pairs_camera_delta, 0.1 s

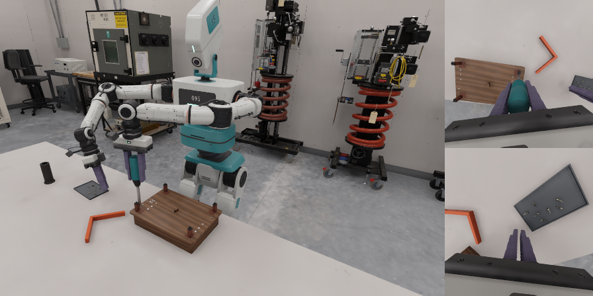R -552 183 1131, 23 94 24, -17 -21 96, 8. L -322 110 907, -4 92 39, -97 -13 20, 37. Base. Camera 687, 4 -92 -40

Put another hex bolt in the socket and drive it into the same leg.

R: position x=-25 y=-1 z=+11 rotation rx=+6.8 ry=+13.4 rz=+11.2 grip=+1 | L: position x=+1 y=-1 z=+0 grip=-37 | base forward=+0 left=+0 turn_left=+0.0
